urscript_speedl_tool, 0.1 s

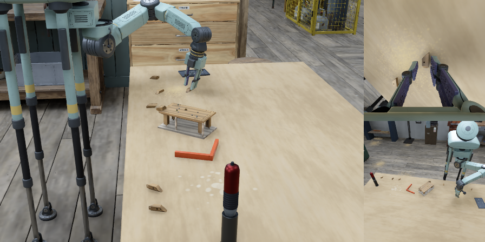R 36 719 2041, -20 97 13, 83 23 -50, 29. Base. Camera 760, 0 41 91, 100 0 0

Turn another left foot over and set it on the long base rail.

speedl(in_tool([-0.008, -0.011, -0.005, -0.57, -0.06, 0.01]), a=5)
rq_move(192)
set_base([0.000, 0.000, 0.00])
